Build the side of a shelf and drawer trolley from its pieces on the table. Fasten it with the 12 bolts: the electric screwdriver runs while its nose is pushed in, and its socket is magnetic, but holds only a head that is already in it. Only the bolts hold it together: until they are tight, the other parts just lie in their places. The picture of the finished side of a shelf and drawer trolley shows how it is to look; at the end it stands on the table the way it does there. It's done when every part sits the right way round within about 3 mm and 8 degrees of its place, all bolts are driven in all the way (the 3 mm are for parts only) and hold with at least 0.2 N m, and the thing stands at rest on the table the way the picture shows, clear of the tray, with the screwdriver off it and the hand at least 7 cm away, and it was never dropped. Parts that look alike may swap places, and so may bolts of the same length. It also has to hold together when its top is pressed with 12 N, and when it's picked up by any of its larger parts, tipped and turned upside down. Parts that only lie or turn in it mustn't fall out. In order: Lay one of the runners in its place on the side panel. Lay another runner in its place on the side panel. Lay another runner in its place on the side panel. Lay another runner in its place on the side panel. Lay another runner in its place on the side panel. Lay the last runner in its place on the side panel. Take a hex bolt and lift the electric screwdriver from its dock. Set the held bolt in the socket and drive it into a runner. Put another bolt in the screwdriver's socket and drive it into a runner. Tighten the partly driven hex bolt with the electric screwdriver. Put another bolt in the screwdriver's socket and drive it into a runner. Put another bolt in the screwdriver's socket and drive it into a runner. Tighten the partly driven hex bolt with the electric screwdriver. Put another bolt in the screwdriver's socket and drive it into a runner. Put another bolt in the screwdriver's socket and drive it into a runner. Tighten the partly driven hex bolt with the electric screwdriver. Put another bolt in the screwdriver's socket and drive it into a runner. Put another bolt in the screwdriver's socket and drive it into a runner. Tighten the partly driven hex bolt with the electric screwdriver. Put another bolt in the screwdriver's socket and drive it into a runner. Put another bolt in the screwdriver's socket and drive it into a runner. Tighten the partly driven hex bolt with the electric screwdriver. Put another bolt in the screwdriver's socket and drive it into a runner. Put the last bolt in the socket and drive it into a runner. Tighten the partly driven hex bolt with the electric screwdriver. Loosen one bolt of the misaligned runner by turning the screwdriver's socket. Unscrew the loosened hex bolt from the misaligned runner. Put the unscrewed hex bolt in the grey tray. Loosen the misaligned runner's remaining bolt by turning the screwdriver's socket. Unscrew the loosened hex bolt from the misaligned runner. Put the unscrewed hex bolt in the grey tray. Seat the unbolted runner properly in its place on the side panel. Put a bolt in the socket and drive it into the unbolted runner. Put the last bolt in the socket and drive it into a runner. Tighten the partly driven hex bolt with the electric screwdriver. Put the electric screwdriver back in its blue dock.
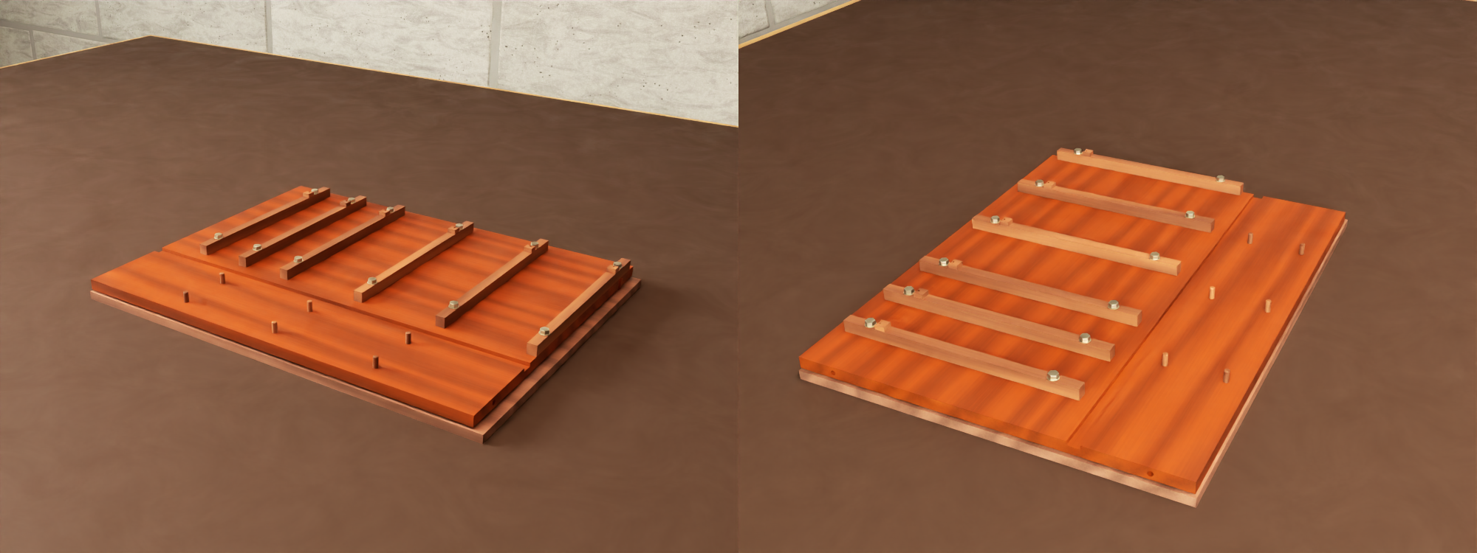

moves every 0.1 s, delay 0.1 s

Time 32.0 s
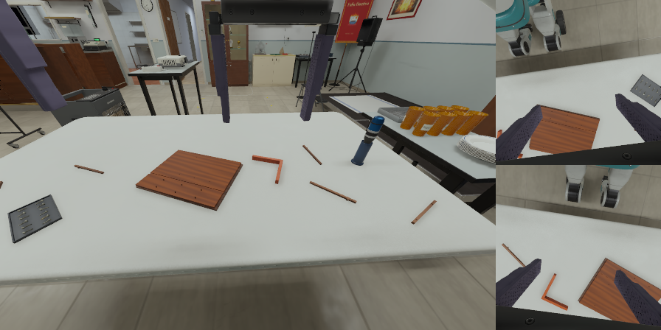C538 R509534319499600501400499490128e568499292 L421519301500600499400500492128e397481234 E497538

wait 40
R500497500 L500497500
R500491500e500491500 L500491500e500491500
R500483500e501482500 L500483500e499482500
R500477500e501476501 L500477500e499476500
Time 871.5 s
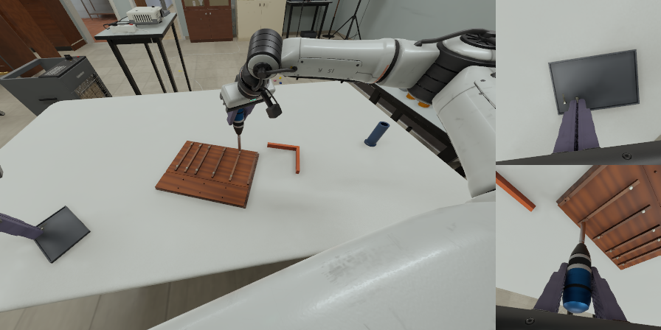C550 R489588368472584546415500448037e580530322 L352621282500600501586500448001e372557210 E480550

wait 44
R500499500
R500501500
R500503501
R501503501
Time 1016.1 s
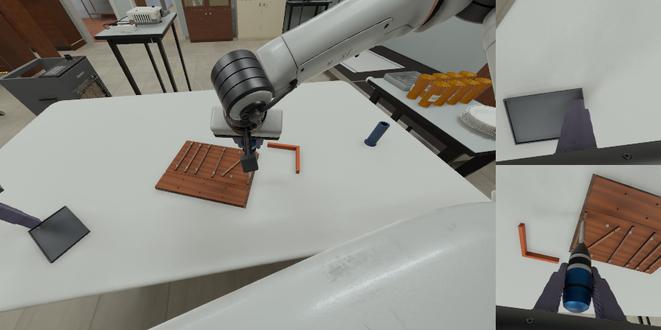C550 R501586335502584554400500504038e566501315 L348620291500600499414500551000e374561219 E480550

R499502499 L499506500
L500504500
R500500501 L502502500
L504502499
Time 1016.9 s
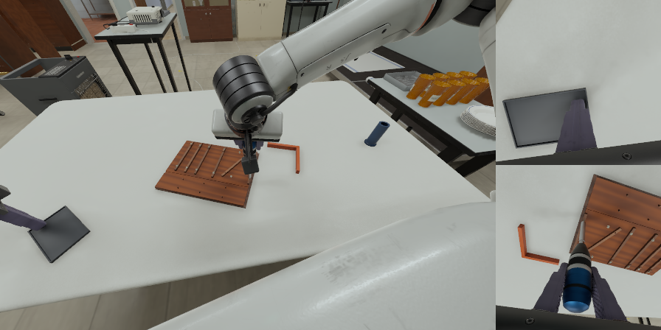C550 R501587335502584554400500504038e567502316 L350622290500600500415500552000e373561217 E480550

R498499500 L508497504500500499511
L506496506
L503497504
R499500499
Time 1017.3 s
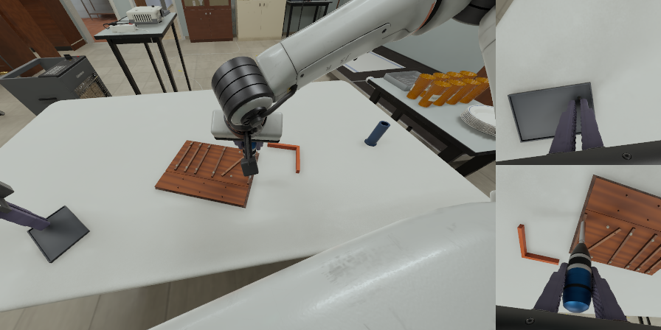C550 R501587335503584555400500504038e566502315 L353621291500600500415500552014e373560217 E480550

hold
hold
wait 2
R500499500
hold
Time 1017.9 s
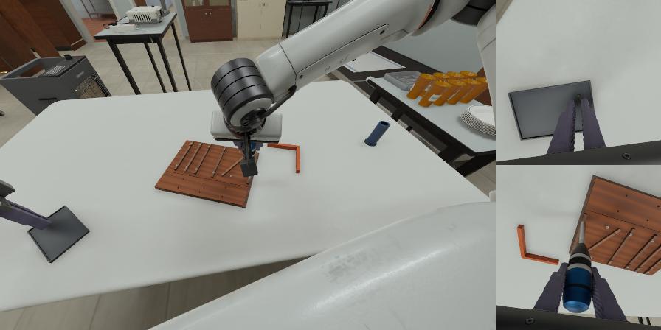C550 R501587335502584555400500504038e566502316 L353620291500600500415500552011e374560218 E480550

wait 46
R501500500
R501501500 L500501500500497500500
R501503500 L499502501500494500500
R501503501 L498503502500493500500
R501502500 L499503502500492500500
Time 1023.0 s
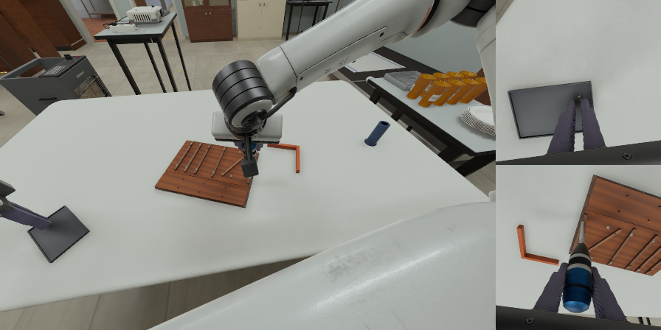C550 R501588335502584555400500504038e566502316 L352621292500600499412500548011e374561218 E480550

L499503501500493501500
R499501498 L499503501500495501500
R497501499 L499504500500498500500
R498501501 L500504500
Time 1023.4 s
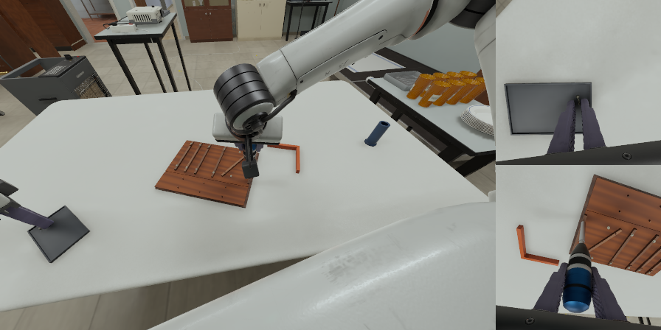C550 R501589335502583555400500504038e566502316 L352622292500600500408500539011e374561219 E480550

R500500503 L500503500
R502500501
R503500498 L499502500
R501500497 L499502500500500500489
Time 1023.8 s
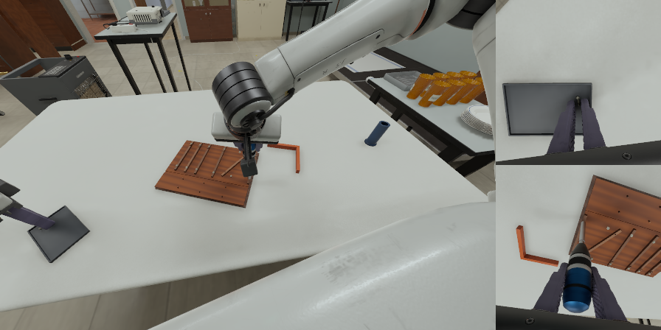C550 R501589335502584554400500504038e566503316 L352623292500600500408500539011e374562219 E480550

R498501499
R497501500
R499501502
hold
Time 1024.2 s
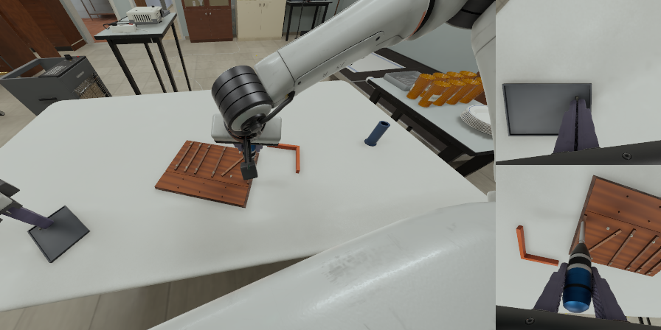C550 R501589335503583555400501504038e565503316 L351623292500600499408500539001e374562219 E480550

R501501501
hold
hold
L500501500
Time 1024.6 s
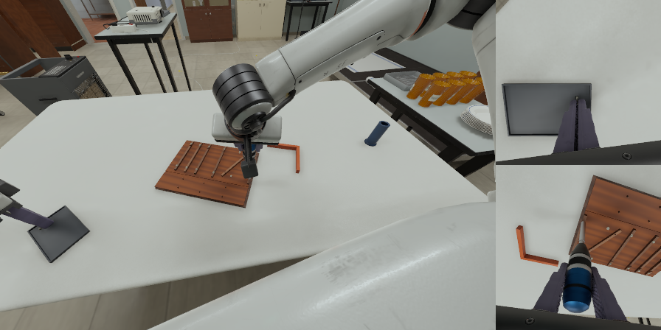C550 R501589335502584555400500504038e566503316 L351623292500600500408500539001e374562219 E480550

L500499500
L501496500
L501492501
L501492501
L500496500
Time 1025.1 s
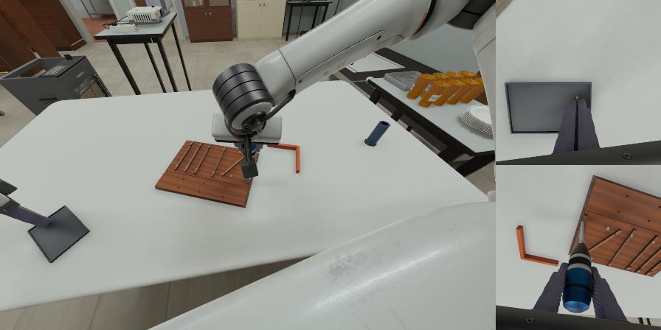C550 R501589335502584555400500504038e566503316 L352621293500600500408500539001e374561219 E480550

hold
hold
hold
hold
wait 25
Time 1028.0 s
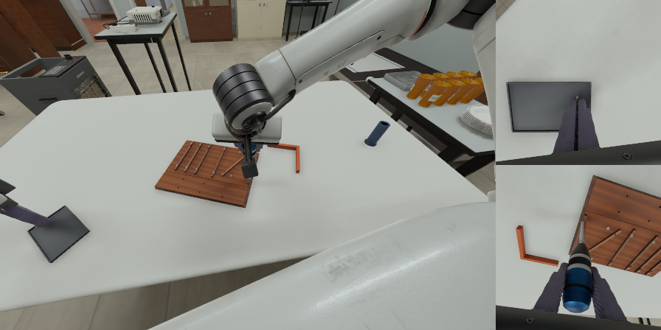C550 R501589335502584555400500504038e566503316 L352621292500600500408500539001e374561219 E480550

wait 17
L500499500
R500502500 L500492501
R500503500 L501483501500499499500
R500505500 L507475502500496497500
R500506500e498500501 L514473503501492495500
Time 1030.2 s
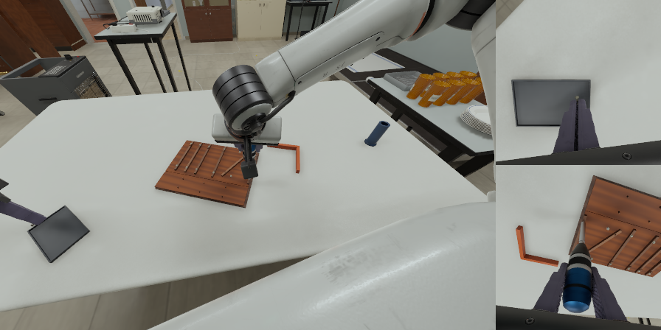C550 R501589335502584555400500504038e565503316 L352615293501600500407501537001e374560219 E480550

L521482505501488492500
R500504500 L525493505501486490500
R500505501 L526500506500485490500
L525501506500485490500
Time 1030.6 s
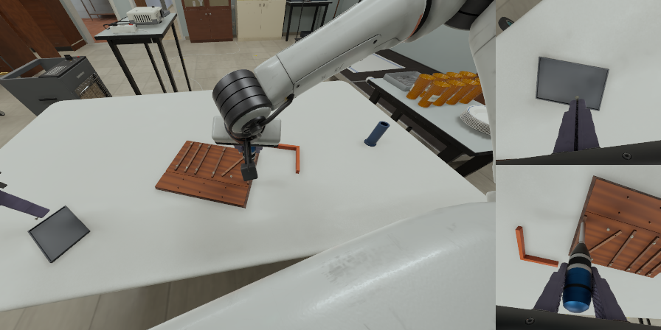C550 R501590335503583555400501504038e565503317 L361609295512599503403512519001e374559220 E480550

L525499507500485489500
L525498507499485489500
R500505501 L526498507498485489500
L526499507498486489500
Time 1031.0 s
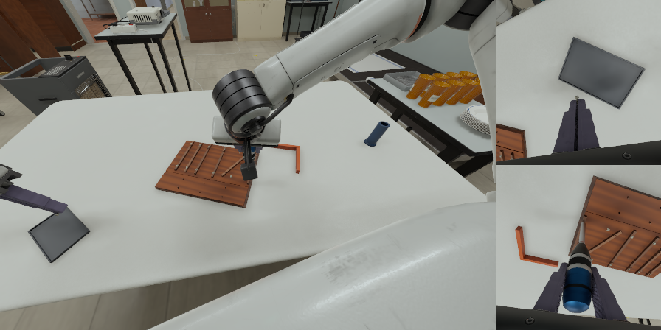C550 R501590335503584555400501504038e565503317 L372609298527596507404527496001e374562221 E480550

L526499507498486489500
L526499506497486489500
L526499505496486488500
R501505501 L526499505496486488500
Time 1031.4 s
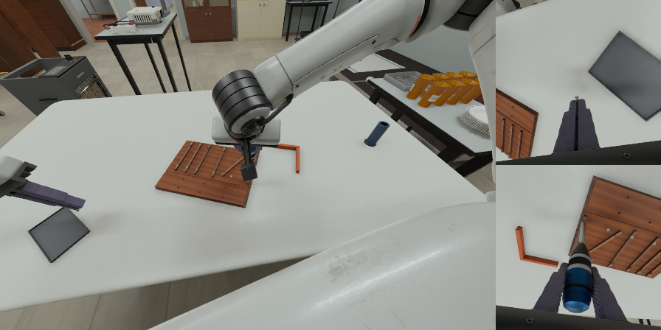C550 R501591335503584555400501504038e565503317 L383608300541591511413542474001e376565221 E480550

L525498506496487488500
L525498507495487488500
L525497507494487488500e502505500
L525497506494488488500
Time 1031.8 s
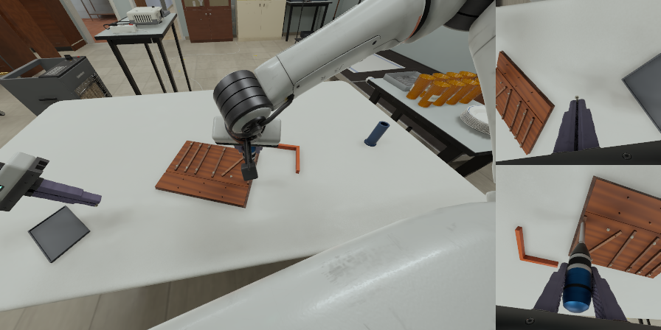C550 R501591335502584555400501504038e565503317 L394608303554583515430555454001e377568220 E480550

L525498507494488488500
L526498507493488488500
L526497507492489488500
L525497506492489487500
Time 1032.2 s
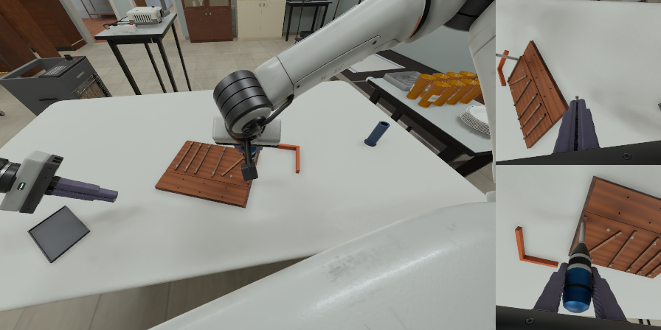C550 R501591335502584555400501504038e565503317 L405607306565573518451560437001e378572220 E480550

L525497506492489487500
L525497506492490488500
L525497506492491488500
L525497506491491487500
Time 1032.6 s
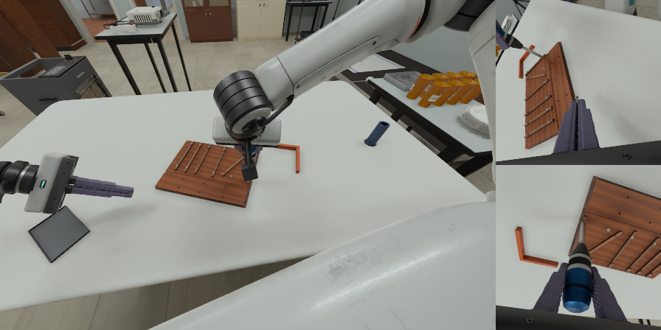C550 R501591335502584555400500504038e565503317 L416606308575562521474559423001e381576221 E480550

L525498506490491487500
L524497506490491487500
L524497505490492487500
R500503500 L524497505490493487500
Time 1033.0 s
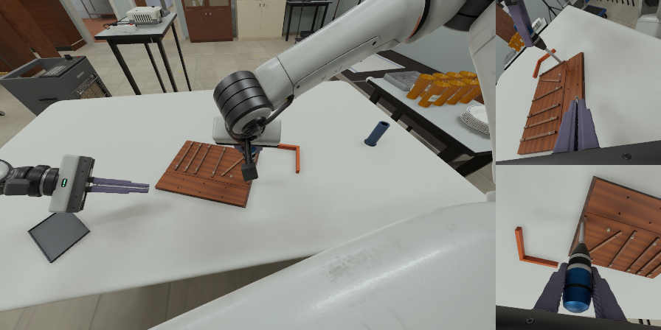C550 R501591335502584555400500504038e565503317 L427605310584549524496549413001e383580221 E480550

R500500500 L524497505489493487500
R500497500 L525497505489494486500
R500498500 L525497506489494486500
L524496506489495487500e508508502
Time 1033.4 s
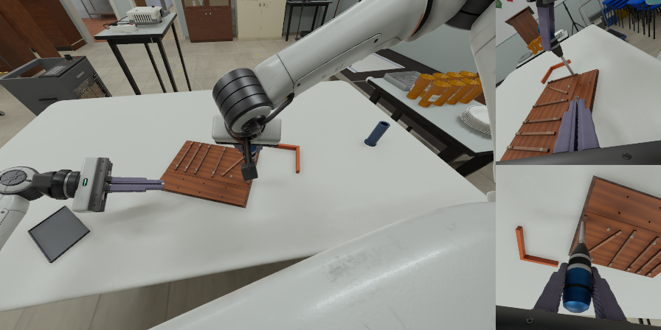C550 R501590335503584555400500504038e565503316 L439604313590535526514533407001e387585221 E480550

L524496505489496487500
L524497506489496487500
L522498506489496488500
L519497505490497489500
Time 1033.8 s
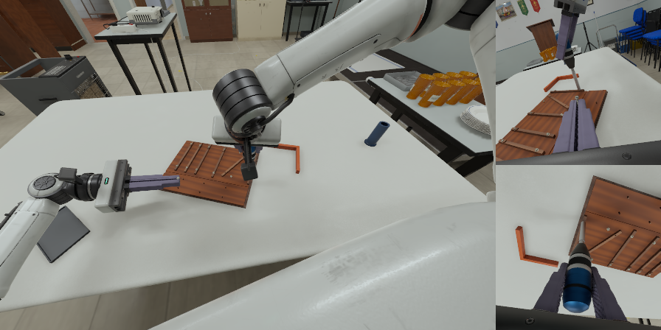C550 R501590335503584555400501504038e565503316 L450603315594520527525513404001e392590223 E480550

R500499500 L514497503492498492500
L509499502495499494500
L505500501
hold
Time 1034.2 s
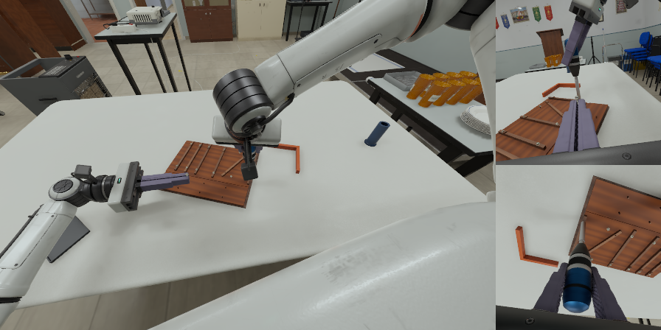C550 R501590335502584555400500504038e565503316 L455602316595512528528500404001e395593224 E480550

hold
hold
hold
hold
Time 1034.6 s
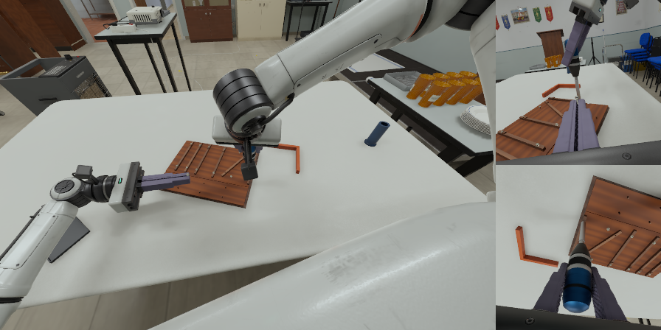C550 R501590335502584555400500504038e565503316 L455602316595512528528500404001e395593224 E480550

hold
hold
hold
hold
